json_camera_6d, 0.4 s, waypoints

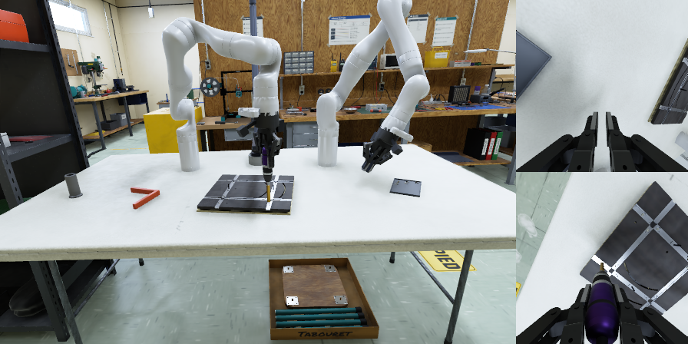R 30 -40 887, 4 94 33, -50 -27 83, 31. L 415 -25 1069, -43 85 30, -89 -33 -33, 11. Camera 430, -4 -94 -33
{"right": {"position": [0.030, -0.040, 0.887], "rotation": [-0.867, 0.194, -0.459, -0.497, -0.265, 0.826], "gripper": 0.031}, "left": {"position": [0.415, -0.025, 1.069], "rotation": [0.181, 0.405, -0.896, -0.887, -0.327, -0.327], "gripper": 0.011}}

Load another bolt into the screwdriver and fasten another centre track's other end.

{"right": {"position": [0.030, -0.040, 0.887], "rotation": [-0.867, 0.194, -0.459, -0.497, -0.264, 0.827], "gripper": 0.021}, "left": {"position": [0.454, -0.026, 1.070], "rotation": [0.571, 0.388, -0.724, -0.791, 0.023, -0.612], "gripper": 0.011}}
